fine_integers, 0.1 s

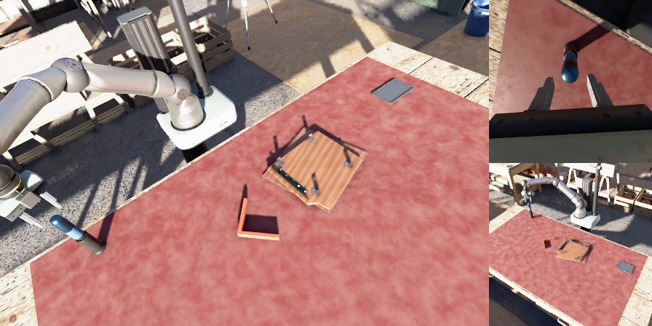R 364 -532 246, 0 -1 -100, -50 87 -1, 50. Base. Camera 1001 -228 808, -57 27 -77, 57 81 -15
36428,-53223,24567,-8151,30308,-116,5009,0,0,0

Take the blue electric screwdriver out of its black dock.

36470,-53259,23402,-8157,30331,-60,5309,0,0,0
